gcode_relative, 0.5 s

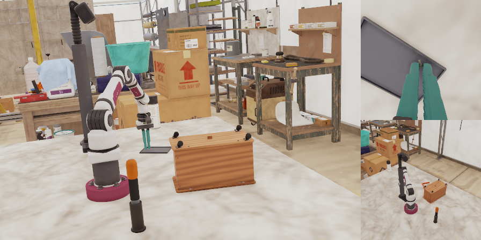R 234 445 32, 1 0 -100, -100 0 -1, 6. Camera -60 -1504 608, 23 95 -22, 96 -25 -8

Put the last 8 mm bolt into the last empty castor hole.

G91 G1 X51.4 Y-72.8 Z24.6 A-0.2 B0.2 C5.9 S0.3
